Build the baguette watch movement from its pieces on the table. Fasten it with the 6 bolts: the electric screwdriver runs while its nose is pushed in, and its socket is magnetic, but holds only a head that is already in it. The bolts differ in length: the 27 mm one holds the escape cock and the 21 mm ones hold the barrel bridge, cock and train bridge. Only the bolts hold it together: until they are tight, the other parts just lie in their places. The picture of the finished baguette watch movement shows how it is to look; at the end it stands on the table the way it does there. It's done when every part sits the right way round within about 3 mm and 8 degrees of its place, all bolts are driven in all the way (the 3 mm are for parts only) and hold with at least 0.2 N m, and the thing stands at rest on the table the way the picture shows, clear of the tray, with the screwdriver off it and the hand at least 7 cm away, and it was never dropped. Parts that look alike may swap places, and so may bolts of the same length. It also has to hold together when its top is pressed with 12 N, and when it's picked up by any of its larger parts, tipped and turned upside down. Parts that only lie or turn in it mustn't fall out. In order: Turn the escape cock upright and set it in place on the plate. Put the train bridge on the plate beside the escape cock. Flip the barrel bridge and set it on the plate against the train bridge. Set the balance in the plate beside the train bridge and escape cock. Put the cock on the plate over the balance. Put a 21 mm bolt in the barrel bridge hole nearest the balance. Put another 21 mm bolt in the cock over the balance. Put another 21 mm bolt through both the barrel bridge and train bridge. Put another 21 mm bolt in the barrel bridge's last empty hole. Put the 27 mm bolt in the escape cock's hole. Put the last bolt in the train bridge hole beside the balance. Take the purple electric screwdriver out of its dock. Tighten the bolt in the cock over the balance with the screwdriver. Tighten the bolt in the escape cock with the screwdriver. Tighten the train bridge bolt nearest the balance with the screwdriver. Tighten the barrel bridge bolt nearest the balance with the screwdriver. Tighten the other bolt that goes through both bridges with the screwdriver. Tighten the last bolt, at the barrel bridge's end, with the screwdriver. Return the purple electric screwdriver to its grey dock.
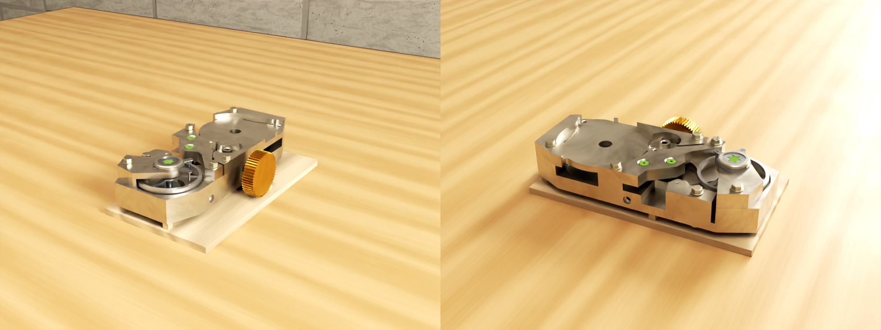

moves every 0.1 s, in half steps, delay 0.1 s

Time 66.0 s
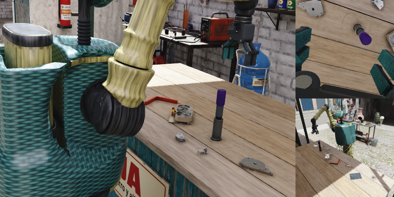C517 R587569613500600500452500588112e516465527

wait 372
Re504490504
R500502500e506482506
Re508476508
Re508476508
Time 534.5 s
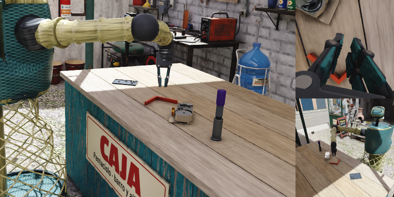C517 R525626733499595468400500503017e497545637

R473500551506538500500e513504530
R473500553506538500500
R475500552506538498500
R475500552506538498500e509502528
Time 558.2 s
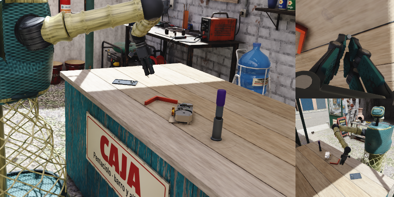C517 R510626792533594492523500597008e503529685

R560500417504488526500e494532388
R560500417504488526500
R558502417503488528500e488532410
R559500419502488526500
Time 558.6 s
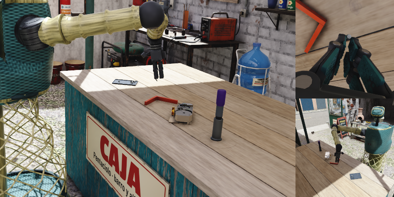C517 R523626774514599498514500599008e502535661

R558500417502486526500e487530434
R558500417500486526500
R558500417500488526500e491526458
R559498419498488526500
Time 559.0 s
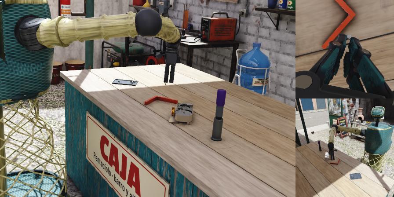C517 R536627756494600500504500600008e499541646

R557498419498488526500e498522480
R558500417496488526500
R558502417496486526500e502520500
R557504419496486526500
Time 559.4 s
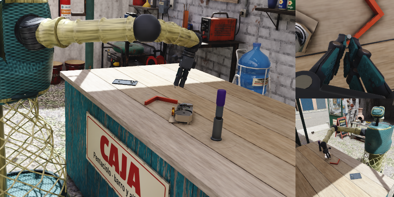C517 R549626738474597498495500600008e498546640

R557510419494486526500e510524518
R557516421494488524500
R549534431494490520500
R539546447494490516500
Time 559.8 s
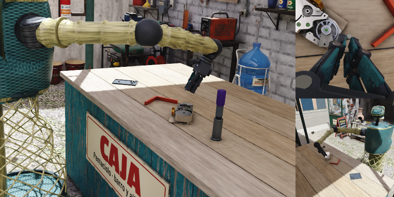C517 R562628720456590494485500599008e500551644

R523544472e511530528
R508534492
R498518500
hold
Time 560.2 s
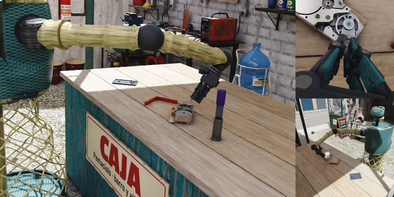C517 R567637712450586490481501598008e502557649

R498500502500500500500
hold
hold
hold
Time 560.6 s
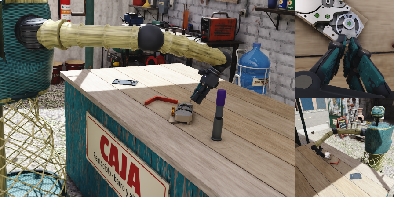C517 R567638712450586490481501598008e502557649

hold
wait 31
R500500502
R500504500
R500506500
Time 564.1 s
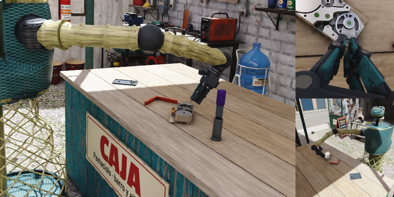C517 R567638713450586490481501598008e502557649

R500506500
R498504502
R496502502
R498500500
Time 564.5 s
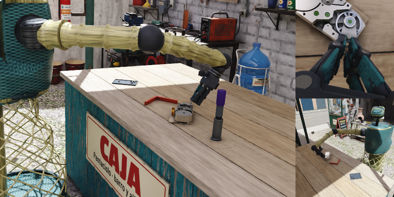C517 R567640713450586490481501598008e503557649

R502498498
R502500500
R498500504
hold
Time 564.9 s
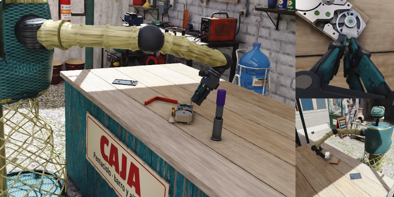C517 R568640712450586490481501598008e503557650

R494500500
R498500498
R502500498
R500500502
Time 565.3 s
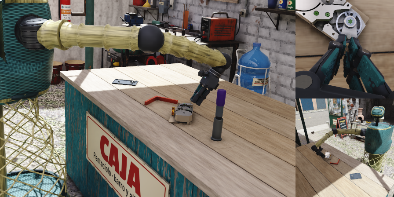C517 R567640712450586490481500598008e503557649

R498500504
R496498502
R496498498
R498498498
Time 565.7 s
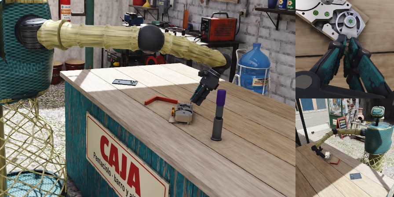C517 R567640713450586490481501598008e503557650

R502500500
R500500502
R498500504
R496500502
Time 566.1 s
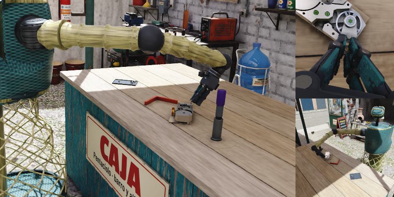C517 R567640713450586490481501598008e503557650

R498498498
R498500498
hold
R498502502
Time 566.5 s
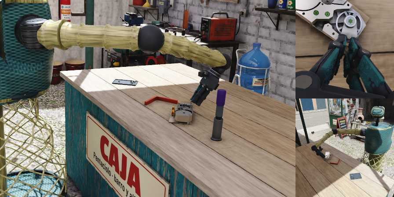C517 R567640712450586490481501598008e503557649

R498502502
R498504500
R498504500
R498506500
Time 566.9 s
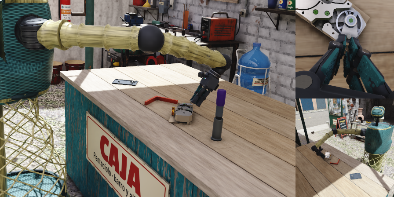C517 R567641712450586490481501598008e503557650

R498506500
R498504500
hold
hold
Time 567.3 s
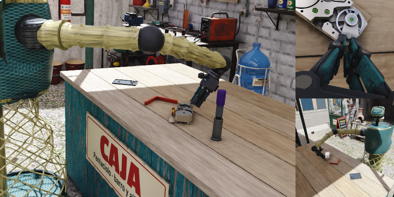C517 R567642712450586490481501598008e503558650

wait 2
R498500500500500500514
R498500500500500500507
hold
R500498502
hold
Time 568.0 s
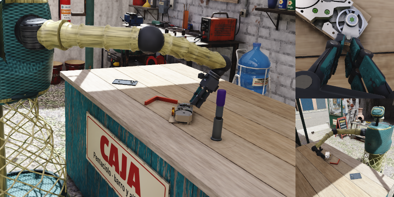C517 R567643712450586490481501598016e503558650

hold
hold
hold
hold
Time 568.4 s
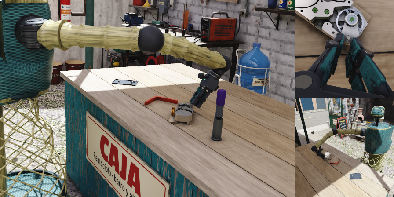C517 R567642712450586490481501598015e503558650

hold
hold
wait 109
R498488500e500502496
R498474502
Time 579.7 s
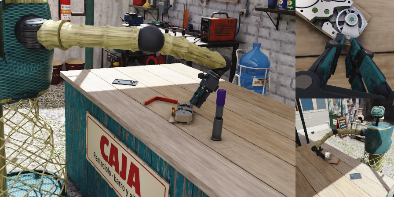C517 R567642712450586490481501598015e503558650

R492454510500502498500
R484434524500506494503
R469436545502512488500e487466468
R455448563504518480496
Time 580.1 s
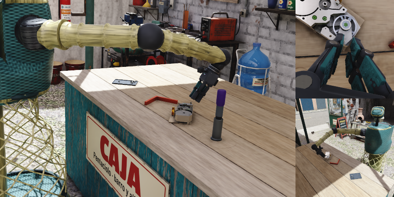C517 R566634715452587491483501599018e502554647

R445466575502522476500e483472464
R444480583502524476500
R444490587502524476500e492482486
R444492585502524474500
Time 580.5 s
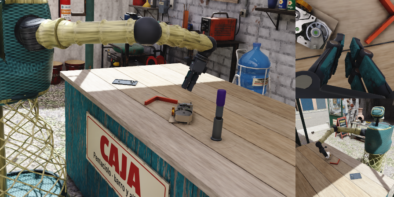C517 R555626730466594498498501600014e499548641

R442498585500524474500e500480506
R442500587498524476500
R442502587498524476500e507476532
R442502585496524474500
